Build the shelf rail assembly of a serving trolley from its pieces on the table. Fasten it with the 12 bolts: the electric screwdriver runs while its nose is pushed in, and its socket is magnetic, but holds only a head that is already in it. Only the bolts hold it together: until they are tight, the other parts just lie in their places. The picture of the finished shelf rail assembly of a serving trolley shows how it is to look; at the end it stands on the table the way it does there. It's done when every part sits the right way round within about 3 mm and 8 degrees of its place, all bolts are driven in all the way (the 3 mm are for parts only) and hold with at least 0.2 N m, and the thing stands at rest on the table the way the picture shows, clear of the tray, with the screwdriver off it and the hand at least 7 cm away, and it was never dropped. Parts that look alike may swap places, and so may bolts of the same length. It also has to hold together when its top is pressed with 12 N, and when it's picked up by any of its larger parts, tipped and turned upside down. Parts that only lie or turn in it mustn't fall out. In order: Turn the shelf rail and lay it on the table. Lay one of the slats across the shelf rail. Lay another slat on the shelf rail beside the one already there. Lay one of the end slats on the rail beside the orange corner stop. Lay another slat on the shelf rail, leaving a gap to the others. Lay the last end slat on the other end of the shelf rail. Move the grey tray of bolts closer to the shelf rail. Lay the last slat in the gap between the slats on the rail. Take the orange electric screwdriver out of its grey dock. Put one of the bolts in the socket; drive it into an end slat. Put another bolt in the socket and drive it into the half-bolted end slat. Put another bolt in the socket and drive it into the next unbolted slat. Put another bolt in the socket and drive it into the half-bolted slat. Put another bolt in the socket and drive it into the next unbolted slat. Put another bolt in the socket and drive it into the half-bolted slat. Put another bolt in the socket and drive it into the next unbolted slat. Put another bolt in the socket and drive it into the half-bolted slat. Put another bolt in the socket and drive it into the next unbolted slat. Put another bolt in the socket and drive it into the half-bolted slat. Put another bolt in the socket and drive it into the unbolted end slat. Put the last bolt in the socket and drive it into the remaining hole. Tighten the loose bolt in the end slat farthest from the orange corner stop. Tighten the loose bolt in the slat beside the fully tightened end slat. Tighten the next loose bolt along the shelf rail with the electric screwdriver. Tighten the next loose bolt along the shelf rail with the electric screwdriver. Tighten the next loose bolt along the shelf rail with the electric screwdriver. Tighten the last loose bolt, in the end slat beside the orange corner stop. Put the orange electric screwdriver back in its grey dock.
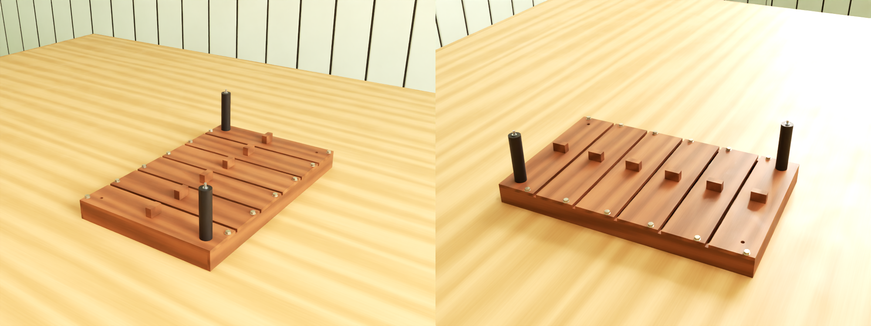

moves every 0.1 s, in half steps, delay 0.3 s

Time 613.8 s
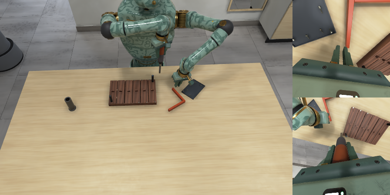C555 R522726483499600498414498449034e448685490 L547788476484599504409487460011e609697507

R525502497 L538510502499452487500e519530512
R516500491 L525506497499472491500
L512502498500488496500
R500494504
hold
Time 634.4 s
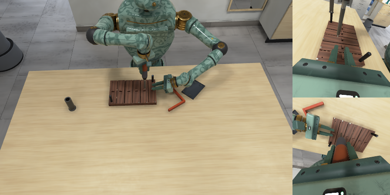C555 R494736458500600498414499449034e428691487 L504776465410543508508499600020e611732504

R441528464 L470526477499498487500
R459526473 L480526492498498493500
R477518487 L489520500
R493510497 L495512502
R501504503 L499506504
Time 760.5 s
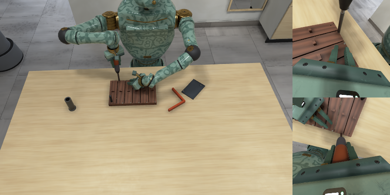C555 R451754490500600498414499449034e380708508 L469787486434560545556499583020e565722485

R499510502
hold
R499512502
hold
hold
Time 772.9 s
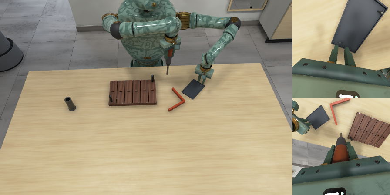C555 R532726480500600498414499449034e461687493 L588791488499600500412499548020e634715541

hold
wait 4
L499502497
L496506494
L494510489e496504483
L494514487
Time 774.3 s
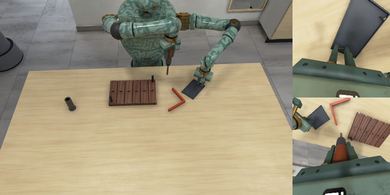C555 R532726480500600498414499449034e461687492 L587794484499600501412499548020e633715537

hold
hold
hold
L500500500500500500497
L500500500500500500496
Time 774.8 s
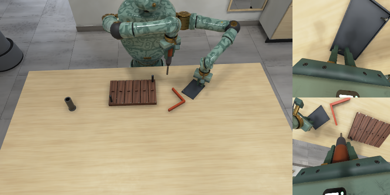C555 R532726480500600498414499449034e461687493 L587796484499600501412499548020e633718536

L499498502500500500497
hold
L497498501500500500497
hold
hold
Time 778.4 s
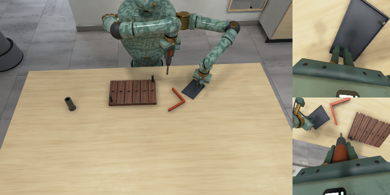C555 R532726480500600498414499449034e461687493 L585796483499600501412499548014e632718534

hold
L499496502
L499492502
L500486500498494499500
L500484500498484499497
L500484500500466500508
L497488501500448500497
L499492502500434500500
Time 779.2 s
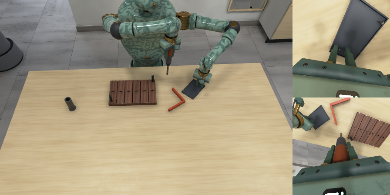C555 R532726480500600498414499449034e461687493 L585795483499600500411499546023e632717534

L499494504500424500497
L498494506500416500500
L498494506500412500497
L498494506500412500500
L498494506500414500497e501498503
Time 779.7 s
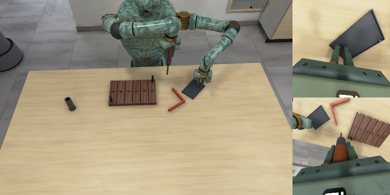C555 R532726480500600498414499449034e461687493 L585792482499600500400499499014e632718536

L499496504500424500500
L499496504500440500504
L499496504500458500500
L499496504500472500500
hold
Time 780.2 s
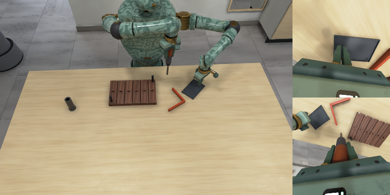C555 R532726480500600498414499449034e461687492 L585791481499600499430499429005e633719537

hold
L500500500500500500500
hold
hold
L499498502
hold
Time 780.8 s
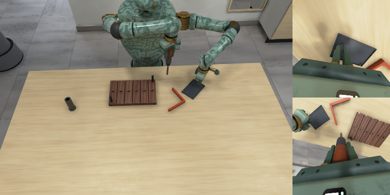C555 R532726480500600498414499449034e461687493 L586791481500600499448499415009e633720537

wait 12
L499502502
L499508504
L498514506
L496516505
L497514503
L497512501
L500508500
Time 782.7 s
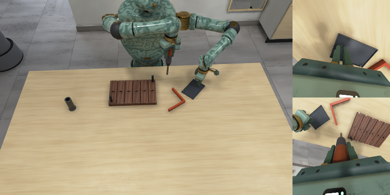C555 R532726480500600498414499449034e461687493 L586793482500600499448499415009e633720537

L500506500
L498504499
hold
hold
L500500500500500500491
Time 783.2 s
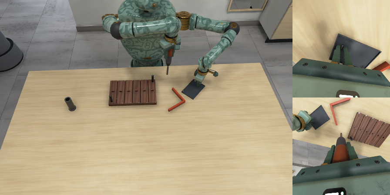C555 R532726480500600498414499449034e461687493 L585796482500600499448499415009e633721536

hold
hold
hold
hold
hold
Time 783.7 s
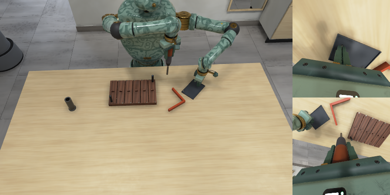C555 R532726480500600498414499449034e461687493 L585796481500600499448499415001e632721535

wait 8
L499496502
L501490503
L497484501499504502500
L493478502500512506500
L485476500499526514500
L472478500498540523500
L463480496494554532500
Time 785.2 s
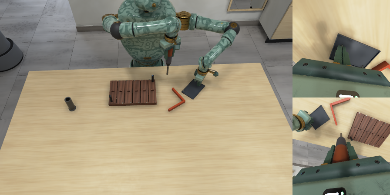C555 R532726480500600498414499449034e461687492 L585795482499600499447499415001e633721536

L455482495489566539500
L453482494483572543500
L452484496477570542500e503500510
L453484499472564543500
L455482499469562541500
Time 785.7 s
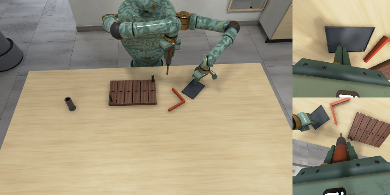C555 R532726480500600498414499449034e461687493 L577789481476597500420480444001e634721539

L456482498467560541500
L456482498462558543500
L458482498457554543500
L460480499453550544500
L458480498449546542500
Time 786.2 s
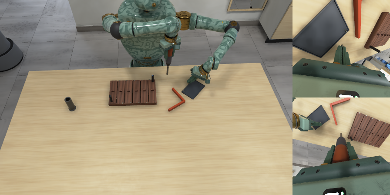C555 R532726480500600498414499449034e461687493 L564784482443582503418443506001e634722541

L456480498444542543500
L456480498443538542500
L458480498440534543500
L461480500438530542500
L462480498436526542500
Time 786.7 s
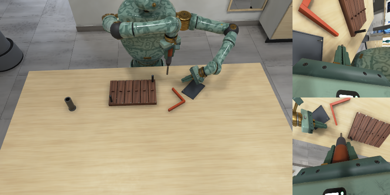C555 R532726480500600498414499449034e461687493 L554779483417556505460434563001e634726539

L462480498436520542500
L460482499440516539500e487530478
L458484498451510530500
L452486501469504520500
L452488502483502510500
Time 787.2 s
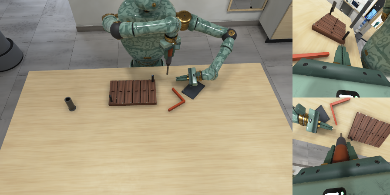C555 R532726480500600498414499449034e461687493 L544774483403523506500473596001e631734535

L457490505
L466494504
L477496504
L488496502
hold
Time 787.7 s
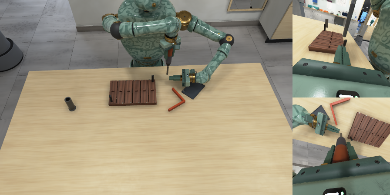C555 R532726480500600498414499449034e461687493 L533772483401508507507500600001e628739530

L499498502
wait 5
L500500500500500500509
L500496500
L497492501
L499486502
L500484500
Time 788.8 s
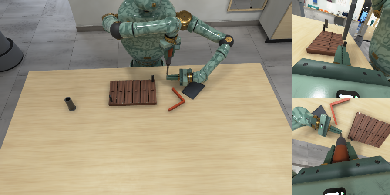C555 R532726480500600498414499449034e461687493 L530771483401509507507500600001e628740529

L500484500
L500484500
L500486500500500500509
L499486502
L499486504
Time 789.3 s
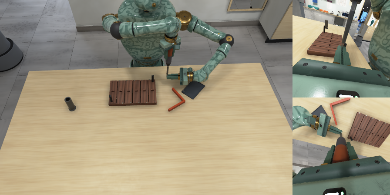C555 R532726480500600498414499449034e461687493 L530769483401509507507499600002e628739529

L500484504499500502500
L500486504
L499486502
hold
hold
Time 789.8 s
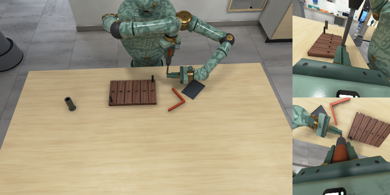C555 R532726480500600498414499449034e461686493 L530766483401509507507500600002e629737530

L497496501
L497500503
L499502502
L499504502
L500504500
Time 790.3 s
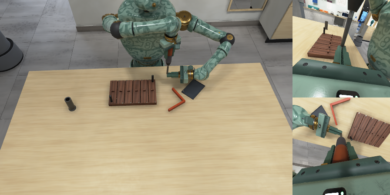C555 R532725480500600498414499448034e461686493 L530765483401509507507500600003e629737530

hold
hold
hold
hold
L499498502
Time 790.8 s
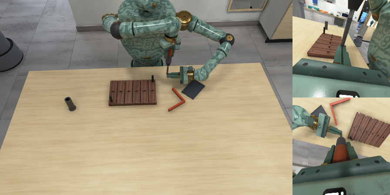C555 R532726480500600498414498449034e461687493 L530766483401508507507500600002e628738530

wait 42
L499498502500500500518
L499500502
hold
hold
hold
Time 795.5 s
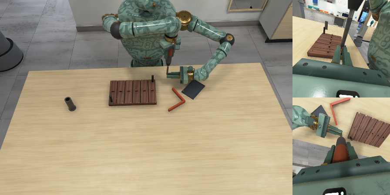C555 R532726480500600498414499449034e461687493 L530766483401508507507500600020e628738530

R499494502
R499490502
R492488499
R481486493
R462490483 L494500500499500497500e497494492
R439498474 L484502496500502496500
R421506467 L463506490499504491500
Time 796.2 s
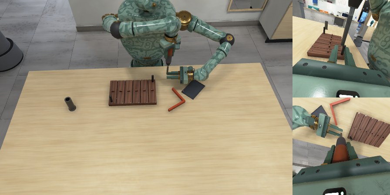C555 R531725480500600498414499449034e460686493 L530766483401508507507500600020e628738530

R408510460 L443514482497506486500
R403510457 L427518473495508481500
R405510456 L417518465495508479500e443488415
R407512459 L413518464496510477500
R404514460 L417520465495510474500
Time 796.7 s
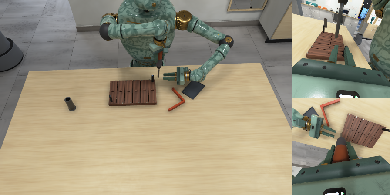C555 R515726472500600498414499449034e444687489 L523768481402514510510500600020e625738523

R404514460 L418520468495510474500
R407512463 L417520470494508476500
R410514462 L415522471494510476500
R407516459 L409522470495510474500
R406516454 L411522469495510474500e386466444
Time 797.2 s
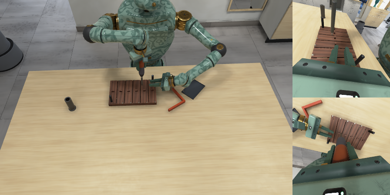C555 R489730461500600498414499449034e422689489 L501773472408535518520501598020e607734501

R404514454 L422520469495510479500
R412514457 L439520476496508483500
R422516463 L449522486496504488500
R439522474 L464524494497502490500
R458528486 L478524500
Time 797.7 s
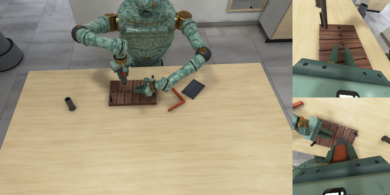C555 R464736449500600498414499449034e406693493 L478780463420554525530500595020e579727486

R475532497 L490518503
R485532505 L497512503
R491524507 L499506504
R495516507
R499506504
